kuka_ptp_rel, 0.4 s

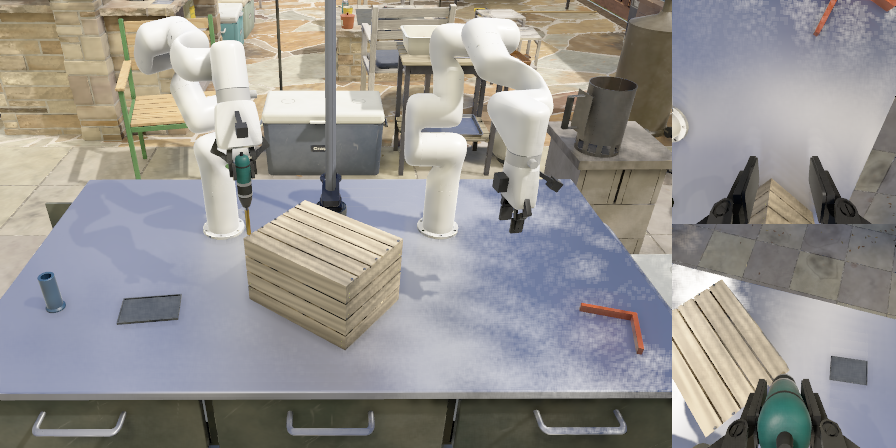R joints 37 -46 -9 140 -15 62 -161, 383 -200 371, 42 11 -90, 26 -97 1, 34. L joints 1 -24 -15 136 -7 67 -91, 401 431 249, 0 0 -100, 98 17 0, 50. Camera 1581 5 976, -85 1 -53, 1 100 0

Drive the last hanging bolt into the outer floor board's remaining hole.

R: PTP_REL {A1 -0.01, A2 -0.08, A3 -0.04, A4 0.18, A5 -0.04, A6 -0.11, A7 0.00}
R: GRIP(0.0)
